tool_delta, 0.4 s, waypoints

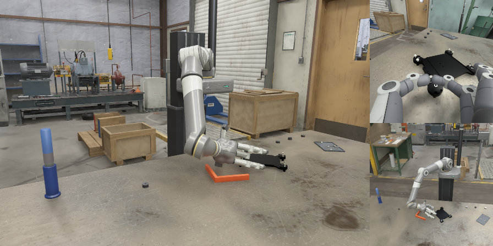R 239 381 1082, 70 34 62, 68 -7 -73, 1, tips 0 -14 158, 30 106 171, 0 10 160, -30 105 171. Base. Camera 426, 0 22 98, 100 0 0

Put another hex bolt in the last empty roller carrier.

R496500502500500500499t500503498i500500500m500496498
